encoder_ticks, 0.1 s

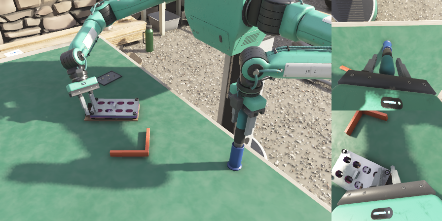R joints 66 33 -80 82 -84 59 -50, 652 -74 808, 1 57 -82, 100 -2 0, 24. L joints 94 92 -98 133 88 -87 30, 368 421 935, -1 -1 -100, 19 98 -1, 56. Torso joints 602. Base. Camera 975 886 1527, -46 -66 -59, -82 57 0
2798,2427,1143,2981,1098,2722,1482,24,3123,3097,936,3565,3046,1054,2390,56,602,0,0,2048

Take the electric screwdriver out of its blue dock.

2798,2427,1143,2981,1098,2722,1482,24,3123,3098,936,3565,3045,1054,2388,56,602,0,0,2048
